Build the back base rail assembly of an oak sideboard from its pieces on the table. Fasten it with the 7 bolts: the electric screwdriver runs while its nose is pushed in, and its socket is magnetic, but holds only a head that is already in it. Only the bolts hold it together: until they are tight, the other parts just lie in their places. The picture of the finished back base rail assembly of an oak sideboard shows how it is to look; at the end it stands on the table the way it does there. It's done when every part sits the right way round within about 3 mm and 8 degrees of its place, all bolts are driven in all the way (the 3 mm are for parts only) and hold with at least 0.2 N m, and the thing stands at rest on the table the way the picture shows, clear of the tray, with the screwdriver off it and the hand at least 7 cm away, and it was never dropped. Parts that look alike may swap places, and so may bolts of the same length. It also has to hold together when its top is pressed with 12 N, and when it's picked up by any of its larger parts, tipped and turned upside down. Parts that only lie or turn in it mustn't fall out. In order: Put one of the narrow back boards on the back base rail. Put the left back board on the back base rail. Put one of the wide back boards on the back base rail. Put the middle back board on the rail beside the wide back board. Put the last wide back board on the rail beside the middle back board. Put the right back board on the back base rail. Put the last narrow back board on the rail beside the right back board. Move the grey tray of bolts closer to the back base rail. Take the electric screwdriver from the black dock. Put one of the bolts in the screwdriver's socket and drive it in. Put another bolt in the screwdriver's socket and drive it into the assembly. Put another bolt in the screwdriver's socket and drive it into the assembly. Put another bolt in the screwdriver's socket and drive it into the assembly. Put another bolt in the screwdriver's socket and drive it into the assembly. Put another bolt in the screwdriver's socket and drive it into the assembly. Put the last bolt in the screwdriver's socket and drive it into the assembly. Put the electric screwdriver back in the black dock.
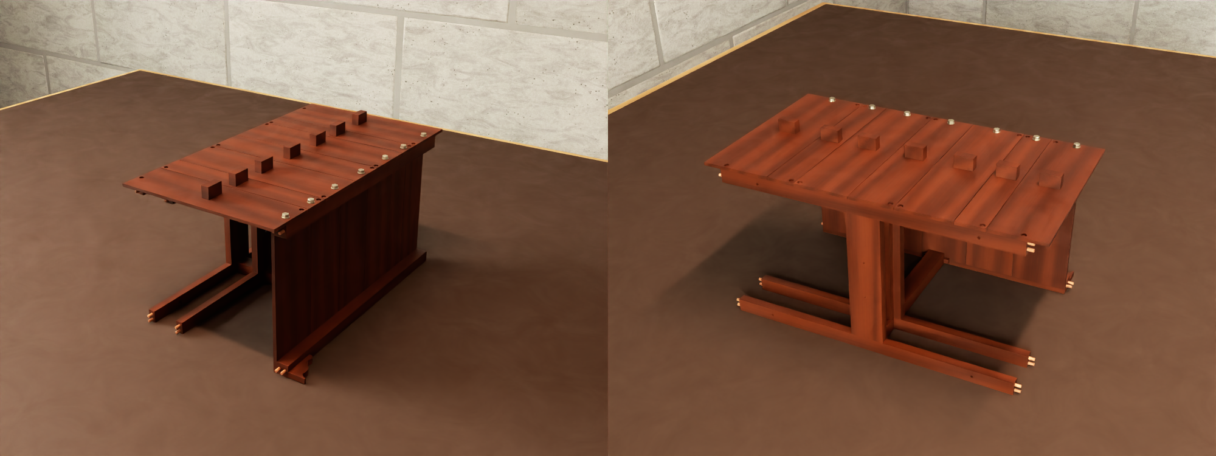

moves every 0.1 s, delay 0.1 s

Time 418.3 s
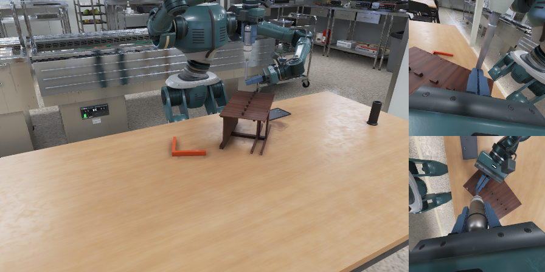C527 R541559583501600500567500425034e470518560 L541602584406533504504499600002e615567651

L500500501500500500508
hold
hold
L503500500
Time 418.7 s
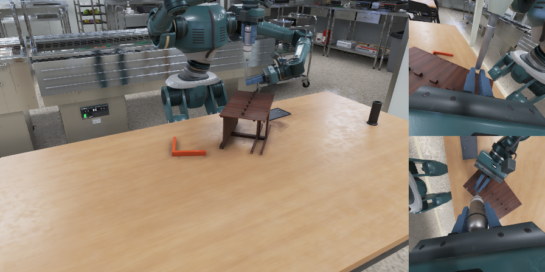C527 R541560583500600500567500425034e470519560 L541602584406533504504499600009e615567651

L509500500
R496501501 L514501499500500499500
R489506502 L516503498500500497500
R480514503 L516506496499500492500e501490498
